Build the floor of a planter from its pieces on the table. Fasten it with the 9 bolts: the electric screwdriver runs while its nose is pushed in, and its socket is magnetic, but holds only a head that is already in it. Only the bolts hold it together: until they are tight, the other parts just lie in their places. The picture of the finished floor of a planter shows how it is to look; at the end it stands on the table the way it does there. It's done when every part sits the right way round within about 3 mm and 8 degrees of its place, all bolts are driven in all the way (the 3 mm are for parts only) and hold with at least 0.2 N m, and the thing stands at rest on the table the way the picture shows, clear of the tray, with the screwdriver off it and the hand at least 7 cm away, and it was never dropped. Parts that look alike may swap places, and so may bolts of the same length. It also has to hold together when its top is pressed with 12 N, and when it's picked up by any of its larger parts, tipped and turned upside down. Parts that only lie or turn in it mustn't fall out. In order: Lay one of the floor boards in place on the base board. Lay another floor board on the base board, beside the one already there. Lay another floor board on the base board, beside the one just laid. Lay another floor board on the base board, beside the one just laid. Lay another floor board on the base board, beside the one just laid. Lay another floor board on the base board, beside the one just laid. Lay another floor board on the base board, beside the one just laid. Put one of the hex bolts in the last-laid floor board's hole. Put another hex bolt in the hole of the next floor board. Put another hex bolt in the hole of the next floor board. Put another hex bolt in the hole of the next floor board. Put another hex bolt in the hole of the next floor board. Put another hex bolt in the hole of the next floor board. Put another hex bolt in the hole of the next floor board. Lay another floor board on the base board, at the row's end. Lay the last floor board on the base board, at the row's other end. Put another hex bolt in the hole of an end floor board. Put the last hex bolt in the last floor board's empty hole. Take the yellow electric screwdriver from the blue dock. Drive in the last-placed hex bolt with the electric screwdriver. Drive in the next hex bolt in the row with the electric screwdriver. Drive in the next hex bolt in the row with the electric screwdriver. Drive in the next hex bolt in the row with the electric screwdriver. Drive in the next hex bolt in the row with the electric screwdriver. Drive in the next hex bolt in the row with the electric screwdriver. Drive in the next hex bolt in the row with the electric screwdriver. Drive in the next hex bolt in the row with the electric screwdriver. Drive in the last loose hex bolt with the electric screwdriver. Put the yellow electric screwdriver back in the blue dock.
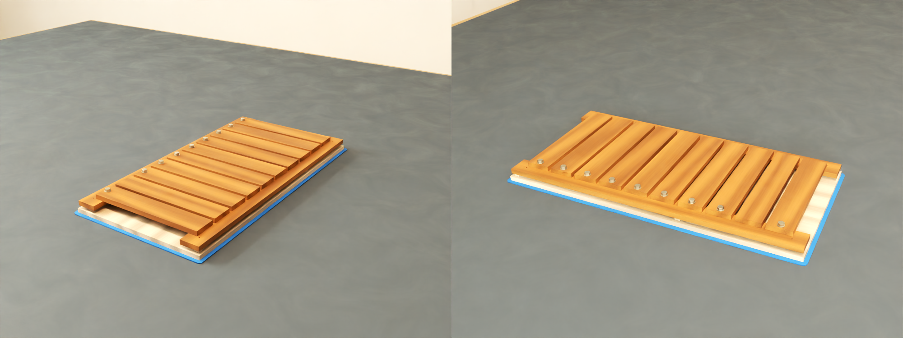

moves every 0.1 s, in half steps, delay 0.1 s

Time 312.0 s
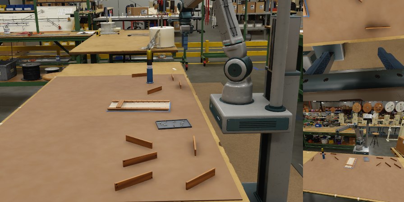C517 R547573757500600499499501600110e577493677

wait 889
R499494506500506500500
R499492514500514500460
R499522529500530500460
R498562541500548500460
R498588551500568500460
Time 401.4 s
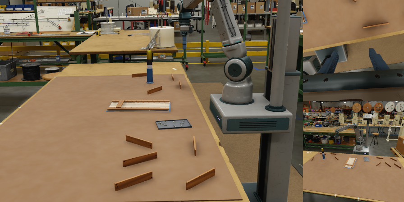C517 R547575761499600499515501599070e575494679

R497592555500582500460
R497588555500590500483
R491586553502592500500
R492590552502592500500
R494594552502592500500e436570555
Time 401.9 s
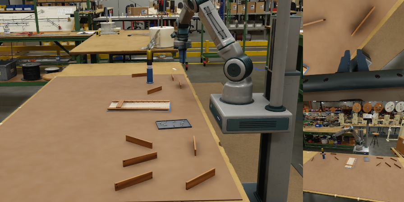C517 R546599775499600500580501561015e558506693

R496590550500584500500
R495582546500572500500
R497570540502550500500
R498556534502530500500
R496538524502514500500
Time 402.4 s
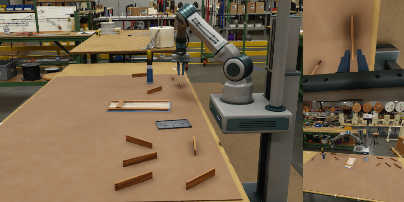C517 R545619787499600500600501504015e545524706

R499522514500506500500
R499510506
R500506502
hold
hold
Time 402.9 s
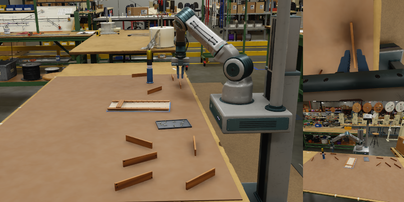C517 R544625790499600500600501497015e544529711

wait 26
R500510498
R503526497502502500500
R501536496
R500536498
R498530500
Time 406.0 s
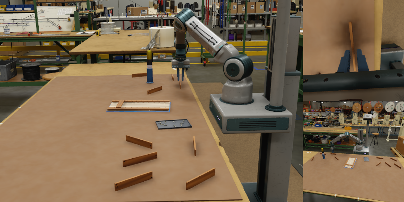C517 R544630790499600501600501497015e543530711

R500522500
R502512499
R506504499
R508500500
R510500500
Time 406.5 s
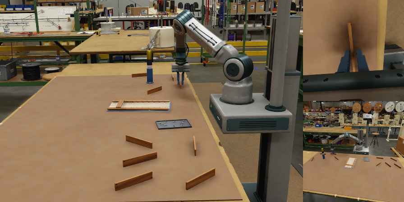C517 R545635790499600501600501497015e543532713

R510500500
R510498500500500500504
R506498499
R504500499500500500509
R502502499
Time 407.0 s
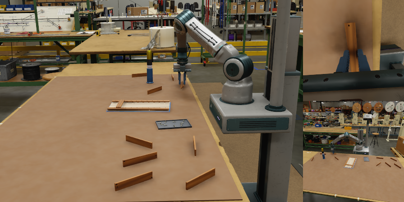C517 R547635790499600501600501497019e544532713

R502502499500500500508
R502504500
R502506500500500500507
R502506500
R500506498e494508501
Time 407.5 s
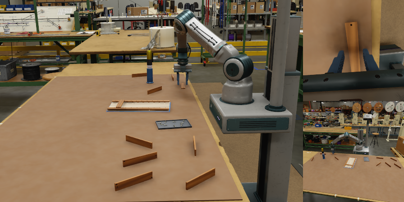C517 R548636790499600501600501497042e544532714

R500506500
R500506500
R500504500
hold
hold
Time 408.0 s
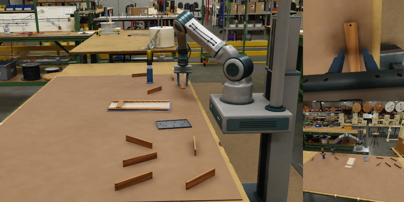C517 R548637790499600501600501497042e543533714

R500500500
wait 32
R500500500500500500489
hold
hold
hold
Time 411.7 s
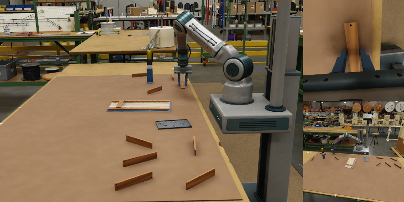C517 R548637790499600501600501497031e543533714

R500500500500500500495
hold
R500500500500500500495
hold
hold
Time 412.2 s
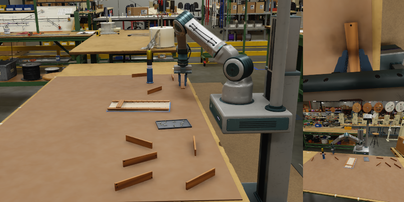C517 R548637790499600501600501497024e543533714

hold
R500500500500500500496
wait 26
R500484500
R498464500
R489444487
R474438469
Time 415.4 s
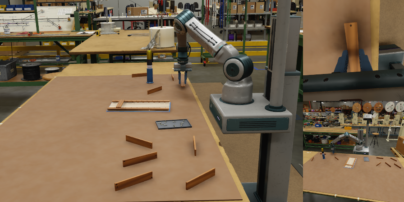C517 R547632790499600501600501497024e544532713

R457454447
R443482429500500502500
R433498420
R431500420498502501500
R431500418e475484434
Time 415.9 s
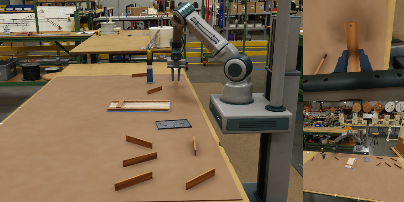C517 R534625773498600501600502497024e541522699

R432502416500502502500
R430502415
R429502417500500502500
R429502417500500502500
R432500416500502502500
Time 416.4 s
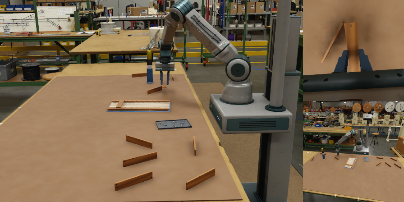C517 R516626751497600501600503495024e536518682

R434496414500502502500
R434494414499502504500e493494437
R434494416
R432498416
R432500416500500502500
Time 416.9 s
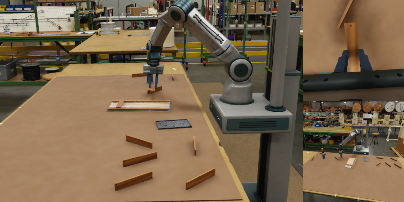C517 R498625729494600501600506494024e534516665

R432502414
R432500414500502502500
R432500416500502502500
R433500418
R435500419500500502500
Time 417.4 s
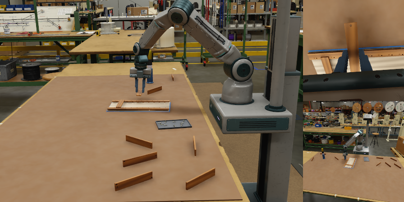C517 R481625706493600501599507493024e532518651

R435500421
R438502424500500502500e488524454
R450514441
R465528459
R480530479
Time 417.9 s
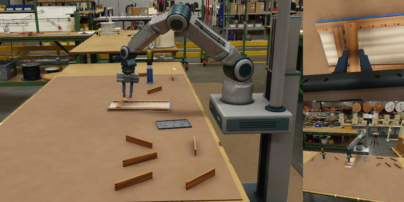C517 R466627687492600500599508492024e529523640

R494522492
R500512498
R500506500
hold
hold
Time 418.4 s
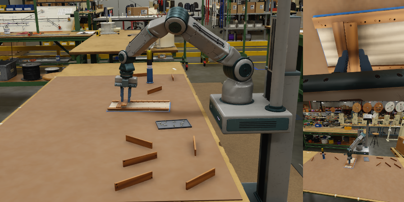C517 R464631685492600500599508492024e527526639

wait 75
R500502502
R501508504
R501512504
R501512502
R500508498
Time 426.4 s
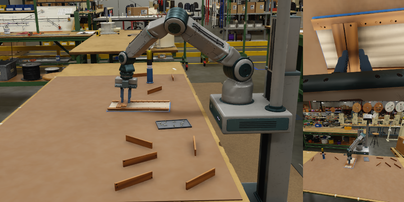C517 R464633686492600500599508492024e526527639

hold
hold
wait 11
R500500500500500500515
R500500500500500500506
hold
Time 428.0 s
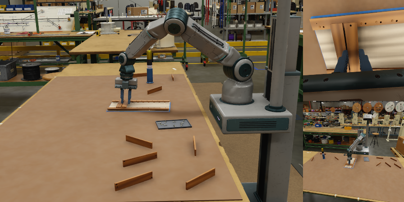C517 R464633686492600500599508493026e526527639

hold
hold
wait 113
R500494500
R502476500
R503462488500498500500
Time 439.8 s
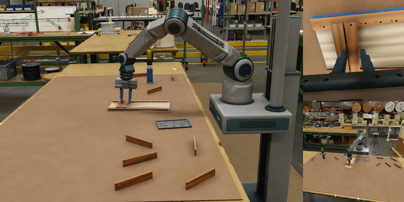C517 R464632686492600500599508493030e526527639

R508460459500494500500
R511468429500490500485
R516482409500484500500
R517494401500480498500
R516500397500478498500e533486448
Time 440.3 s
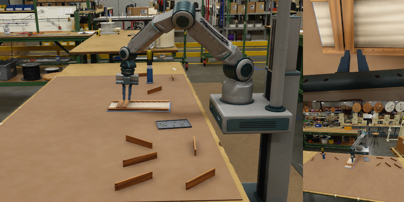C517 R467625670492600499600508502015e534520633

R515500395500478498500
R517498395500476498500
R516498397500472498500
R516498397500472498500
R516500397499472498500
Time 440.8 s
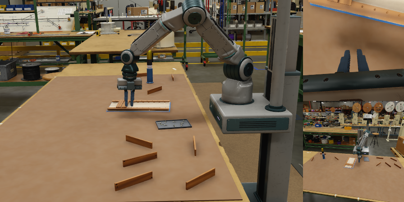C517 R471625646494600499597507522015e543517621

R517500395500470498500
R517500395500470498500e526504459
R517498395501470496500
R514498397500470498500
R516500397500470498500
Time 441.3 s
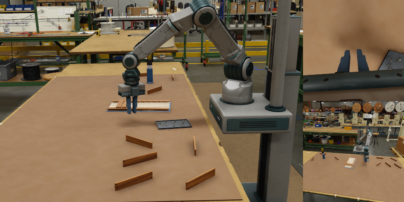C517 R476624615497600498587504549015e550517611

R519502396500472498500
R516504397500472498500
R516504397500474498500
R516504397500476498500
R516504399500478500500e516526459
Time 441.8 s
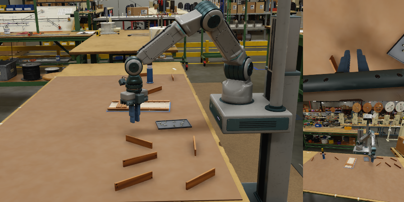C517 R480625588499600499572502569015e555520603

R514502405500482500500
R515498413500488500500
R511498427500494500500
R509500447500496500500
R506500466
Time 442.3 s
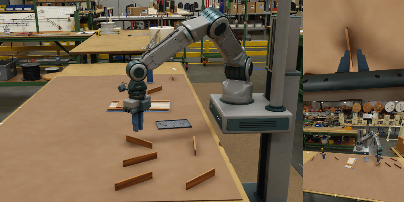C517 R484625565499600499563501578015e558526593

R504500482
R502500492
hold
R500500500
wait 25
R500504500
R498518501
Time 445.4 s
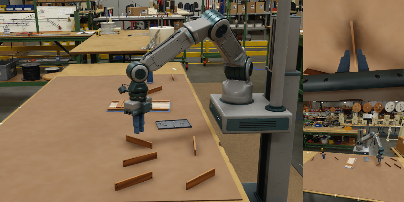C517 R485625562499600499562502578015e559528592

R497530503
R499538506
R499536504
R500526502
R500514502
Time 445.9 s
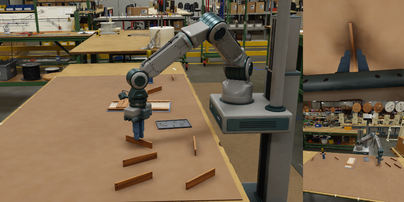C517 R485633563499600499563501578015e556531591

R503506505
R505504505
R507500506
R506498508
R506498508
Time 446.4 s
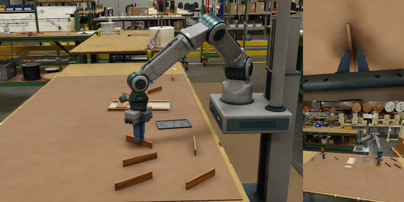C517 R485635564499600499563502578015e556531591

R506500508500500500504
R505502505
R501502502500500500508
R501502502
R501504502500500500508
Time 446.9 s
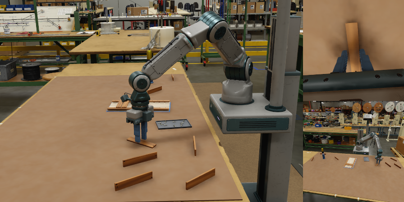C517 R487635565499600499562502578027e557530591

R501504502
R500506500500500500507
R500506500
R500506500
R500506500
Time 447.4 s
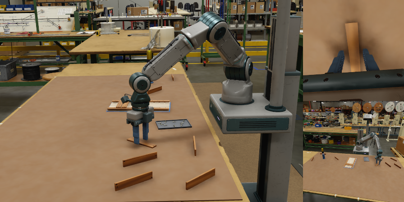C517 R487636565499600499562502578042e557530591

R500504500
R500502502
R500502502
hold
hold
